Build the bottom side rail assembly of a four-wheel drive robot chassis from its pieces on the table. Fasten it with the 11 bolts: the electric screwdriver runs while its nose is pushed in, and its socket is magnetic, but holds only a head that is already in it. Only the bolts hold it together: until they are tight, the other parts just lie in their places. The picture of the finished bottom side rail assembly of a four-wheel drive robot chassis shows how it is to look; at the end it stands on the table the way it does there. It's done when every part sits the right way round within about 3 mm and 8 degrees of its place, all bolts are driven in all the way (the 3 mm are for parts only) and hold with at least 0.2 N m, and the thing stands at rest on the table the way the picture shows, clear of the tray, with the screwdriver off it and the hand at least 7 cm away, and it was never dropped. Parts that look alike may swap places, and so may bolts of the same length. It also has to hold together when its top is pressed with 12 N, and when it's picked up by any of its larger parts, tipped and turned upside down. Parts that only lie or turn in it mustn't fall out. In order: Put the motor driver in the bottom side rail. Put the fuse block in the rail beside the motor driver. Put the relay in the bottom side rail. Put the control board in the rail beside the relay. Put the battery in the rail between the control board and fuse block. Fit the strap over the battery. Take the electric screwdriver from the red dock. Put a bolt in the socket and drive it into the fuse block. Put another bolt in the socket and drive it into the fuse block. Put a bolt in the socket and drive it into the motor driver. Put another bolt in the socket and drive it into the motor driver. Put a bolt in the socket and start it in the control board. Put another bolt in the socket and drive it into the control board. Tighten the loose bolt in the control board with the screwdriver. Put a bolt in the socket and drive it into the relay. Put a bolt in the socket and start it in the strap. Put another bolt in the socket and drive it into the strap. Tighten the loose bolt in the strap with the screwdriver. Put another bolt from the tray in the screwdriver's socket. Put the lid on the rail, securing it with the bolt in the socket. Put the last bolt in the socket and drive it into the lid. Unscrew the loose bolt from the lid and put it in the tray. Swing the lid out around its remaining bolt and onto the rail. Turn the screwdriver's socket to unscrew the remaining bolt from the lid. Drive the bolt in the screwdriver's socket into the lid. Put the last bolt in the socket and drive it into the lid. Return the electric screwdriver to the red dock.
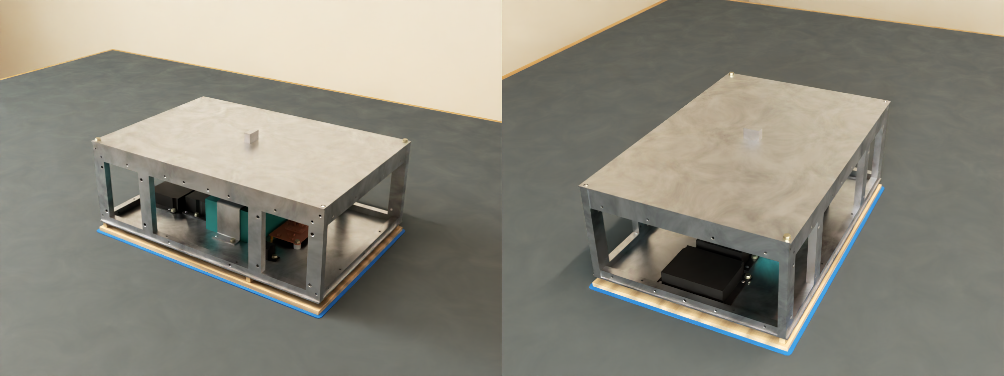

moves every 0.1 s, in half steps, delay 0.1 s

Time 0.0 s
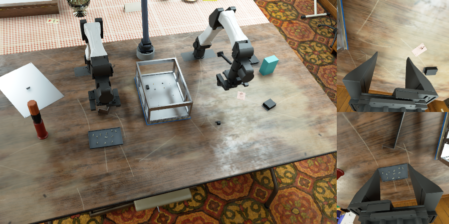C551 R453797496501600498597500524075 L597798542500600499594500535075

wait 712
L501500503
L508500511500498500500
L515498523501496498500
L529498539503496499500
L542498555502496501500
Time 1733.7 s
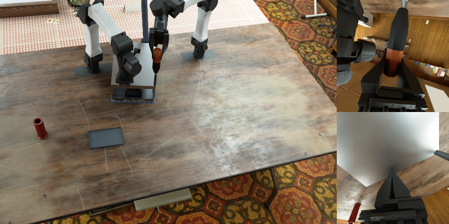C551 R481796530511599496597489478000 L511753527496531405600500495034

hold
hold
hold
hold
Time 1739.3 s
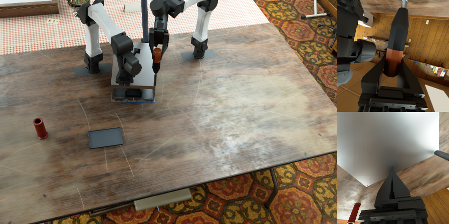C551 R481796530511599496597489478000 L511753527496531405600500495034

hold
hold
L484478496
L486480497
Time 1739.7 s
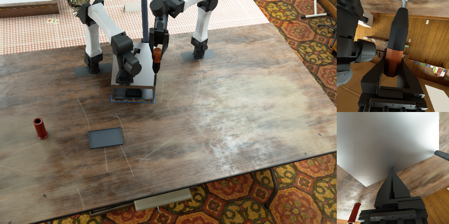C551 R481796530511599496597489478000 L511753527496531405600500495034

L487488498497502510500
L489504504504504506500
L491520509508506502500
L495534513513506497500
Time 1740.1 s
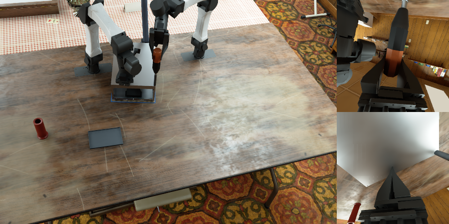C551 R481796530511599496597489478000 L511753527495531405600500495034

L497548519517506493500
L501554525521508490500
L503558529524508488500
L505564530525508486500
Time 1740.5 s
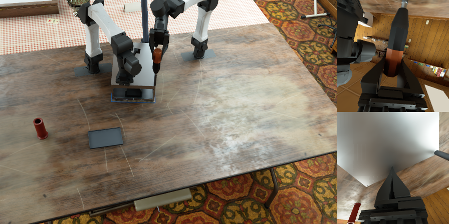C551 R481796530511599496597489478000 L511754527495531405600500495034

L507564530528508485500
hold
L505562530
hold
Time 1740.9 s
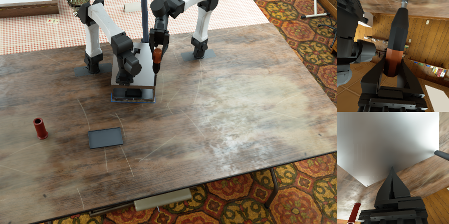C551 R481796530511599496597489478000 L511754527495531405600500495034

hold
hold
hold
hold
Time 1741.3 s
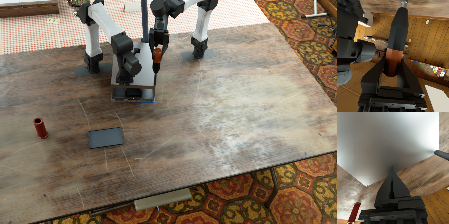C551 R481796530511599496597489478000 L511754527495531405600500495034

hold
hold
hold
hold
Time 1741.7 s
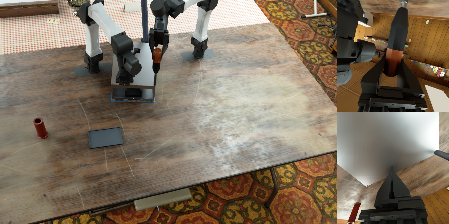C551 R481796530511599496597489478000 L511754527495531405600500495034

hold
hold
hold
hold
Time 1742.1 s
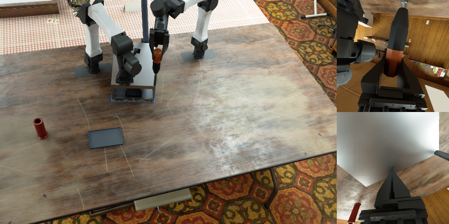C551 R481796530511599496597489478000 L511754527495531405600500495034

hold
hold
hold
hold
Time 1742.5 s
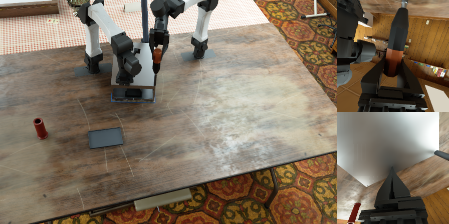C551 R481796530511599496597489478000 L511754527495531405600500495034

hold
hold
hold
hold
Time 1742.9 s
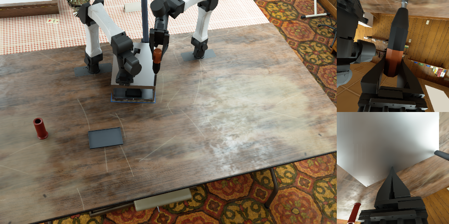C551 R481796530511599496597489478000 L511754527495531405600500495034

hold
hold
hold
hold
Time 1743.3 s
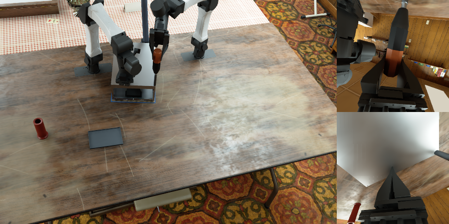C551 R481796530511599496597489478000 L511754527495531405600500495034

hold
hold
hold
hold
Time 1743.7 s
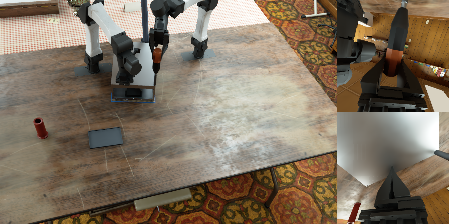C551 R481796530511599496597489478000 L511754527495531405600500495034

hold
hold
hold
hold
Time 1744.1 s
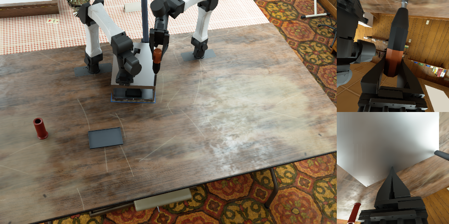C551 R481796530511599496597489478000 L511754527495531405600500495034

hold
hold
hold
hold
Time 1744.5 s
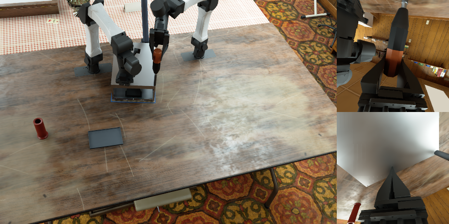C551 R481796530511599496597489478000 L511754527495531405600500495034

hold
hold
hold
hold
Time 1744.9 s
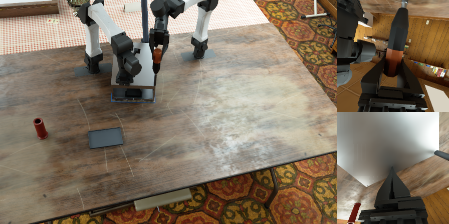C551 R481796530511599496597489478000 L511754527495531405600500495034

hold
hold
hold
hold
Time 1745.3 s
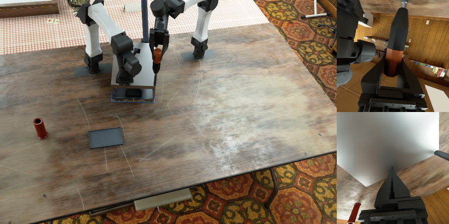C551 R481796530511599496597489478000 L511754527495531405600500495034

hold
hold
hold
hold
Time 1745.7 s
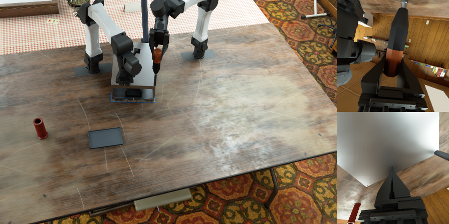C551 R481796530511599496597489478000 L511754527495531405600500495034

L505562530525508486500
L503550524521508490500
L500534518516506495500
L496516512510504498500
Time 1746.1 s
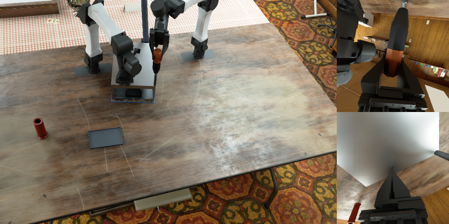C551 R481796530511599496597489478000 L511754527495531405600500495034

L493502505504502504500
L491492500500502509500
L487482495496500512500
L485476495494500513500
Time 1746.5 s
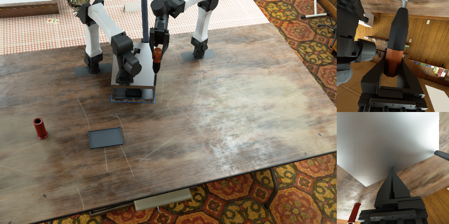C551 R481796530511599496597489478000 L511753527495531405600500494034

L485470495492500516500
L484464492489500517500
L483456489487500521500
L484448487484500523500
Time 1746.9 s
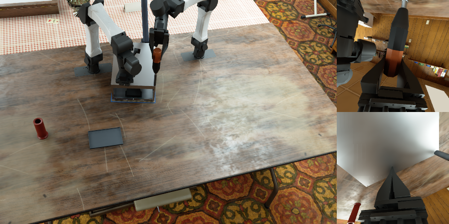C551 R481796530511599496597489478000 L511753527495531405600500495034

L482442487481500524500
L480434486478498527500
L479428485477498529500
L479422483473498531500
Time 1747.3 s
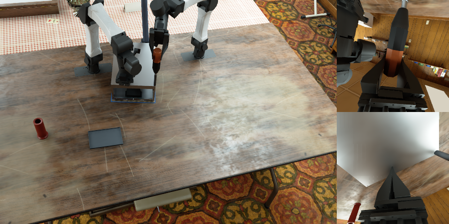C551 R481796530511599496597489478000 L511753526495531405600500495034

L479416483472498533500
L478416482471498535500
hold
L479416480
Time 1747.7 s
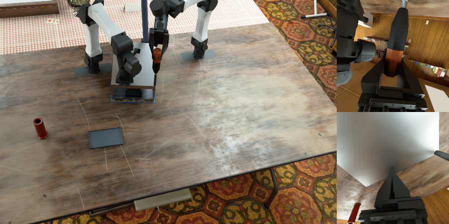C551 R481796530511599496597489478000 L511753526496531405600500495034

hold
hold
hold
hold
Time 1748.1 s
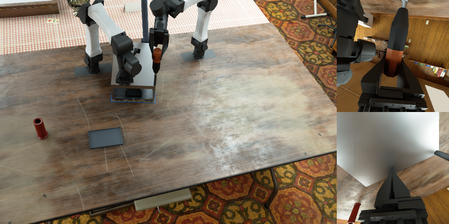C551 R481796530511599496597489478000 L511753526496531405600500495034

hold
hold
hold
hold
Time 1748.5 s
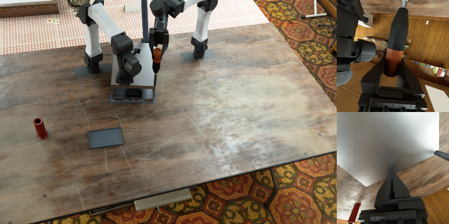C551 R481796530511599496597489478000 L511753526496531405600500495034

hold
hold
hold
hold
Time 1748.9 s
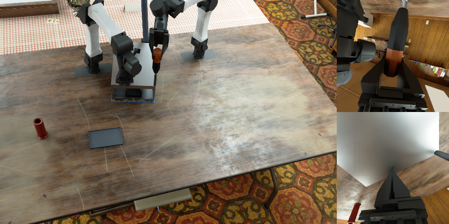C551 R481796530511599496597489478000 L511753526496531405600500495034

hold
hold
hold
hold
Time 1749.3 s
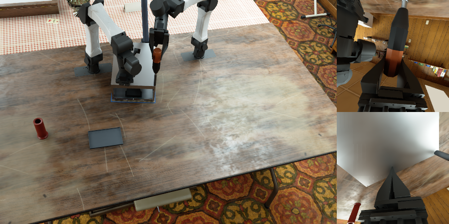C551 R481796530511599496597489478000 L511753526496531405600500495034

hold
hold
hold
hold
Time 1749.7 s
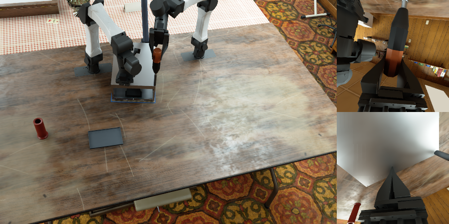C551 R481796530511599496597489478000 L511753526496531405600500495034

hold
hold
hold
hold
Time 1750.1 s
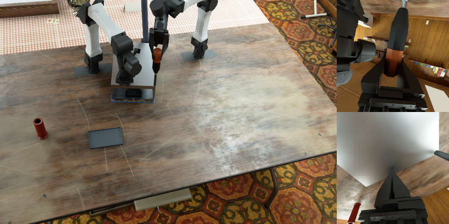C551 R481796530511599496597489478000 L511753526496531405600500495034

hold
hold
hold
hold
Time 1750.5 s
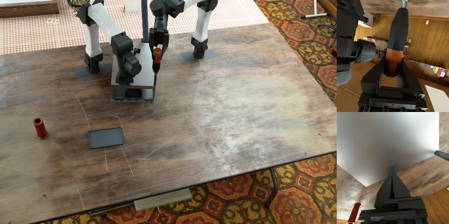C551 R481796530511599496597489478000 L511753526496531405600500495034

hold
hold
hold
hold
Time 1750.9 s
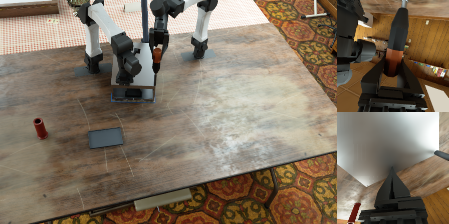C551 R481796530511599496597489478000 L511753526496531405600500495034

hold
hold
hold
hold
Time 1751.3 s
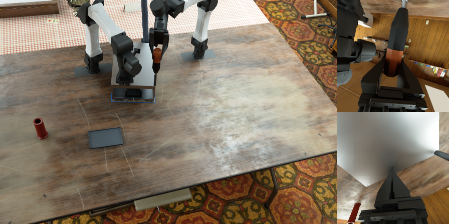C551 R481796530511599496597489478000 L511753526496531405600500495034

hold
hold
hold
hold
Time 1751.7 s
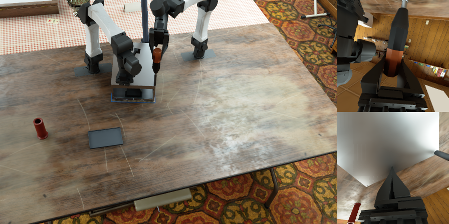C551 R481796530511599496597489478000 L511753526496531405600500495034

hold
hold
hold
hold
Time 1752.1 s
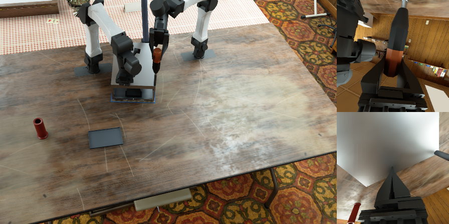C551 R481796530511599496597489478000 L511753526496531405600500495034

hold
hold
hold
hold
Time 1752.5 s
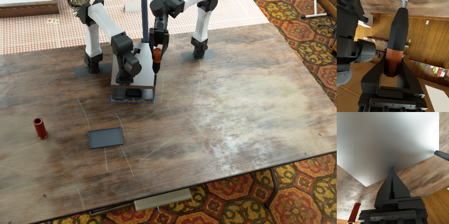C551 R481796530511599496597489478000 L511753526496531405600500495034

hold
hold
hold
hold
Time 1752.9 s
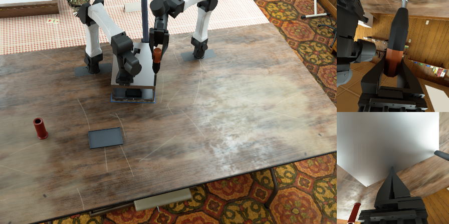C551 R481796530511599496597489478000 L511753526496531405600500495034

hold
hold
hold
hold
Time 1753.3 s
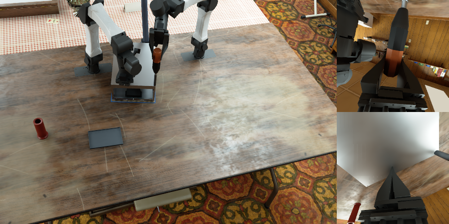C551 R481796530511599496597489478000 L511753526496531405600500495034

hold
hold
hold
hold
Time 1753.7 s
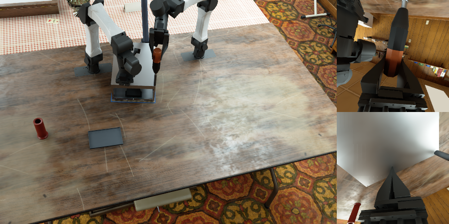C551 R481796530511599496597489478000 L511753526496531405600500495034

hold
hold
hold
hold
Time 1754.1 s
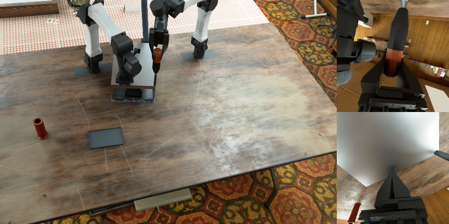C551 R481796530511599496597489478000 L511753526496531405600500495034

hold
hold
hold
hold
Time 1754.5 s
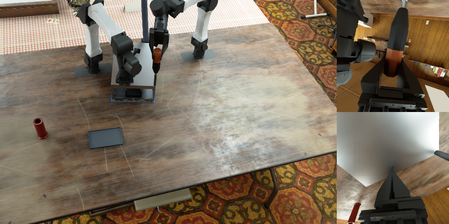C551 R481796530511599496597489478000 L511753526496531405600500495034

hold
hold
hold
hold
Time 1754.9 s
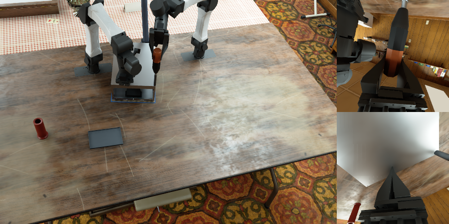C551 R481796530511599496597489478000 L511753526496531405600500495034

hold
hold
hold
hold
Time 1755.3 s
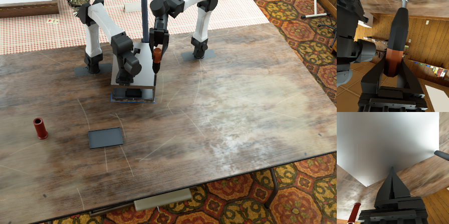C551 R481796530511599496597489478000 L511753526496531405600500495034

hold
hold
hold
hold
